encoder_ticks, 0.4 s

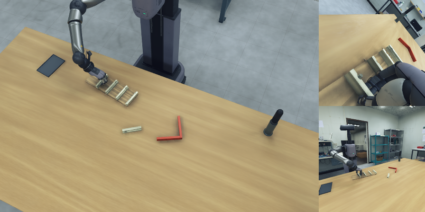R joints 90 31 66 70 141 54 103, 531 -38 21, -5 3 -100, -7 100 3, 10, tips 13 27 105, 17 50 106, 3 49 105, -10 47 102. Torso joints 698. Base. Camera 1379 789 1552, -47 -25 -85, -46 89 -1
3074,2397,2798,2842,3648,2665,3220,10,13,27,105,17,50,106,3,49,105,-10,47,102,698,0,0,2048

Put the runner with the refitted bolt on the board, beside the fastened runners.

3073,2399,2798,2841,3648,2666,3218,0,13,40,101,17,42,104,4,45,103,-10,44,101,698,0,0,2048
